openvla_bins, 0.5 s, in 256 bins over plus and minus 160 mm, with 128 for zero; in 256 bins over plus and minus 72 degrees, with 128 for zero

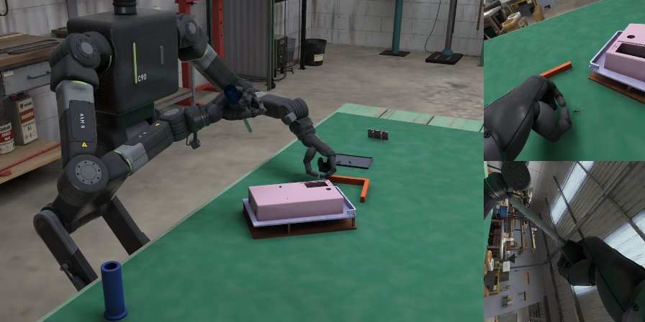R 46 -128 1519, 93 22 -29, 34 -81 48, 0, tips 17 50 122, 23 58 124, 6 51 124, -10 38 75, -22 36 73. L 228 55 1737, -11 99 3, -94 -12 33, 0, tips 18 -38 105, 19 -56 106, 6 -44 73, -10 -40 65, -21 -39 58. Base. Camera 719, -1 -93 -37

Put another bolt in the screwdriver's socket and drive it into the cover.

128 128 128 128 128 128 1 129 128 128 128 128 128 128 128 128 128 128 128 128 128 128 128 127 128 128 128 128 8 128 128 128 128 128 128 128 128 128 128 128 128 128 128 128 128 128 128
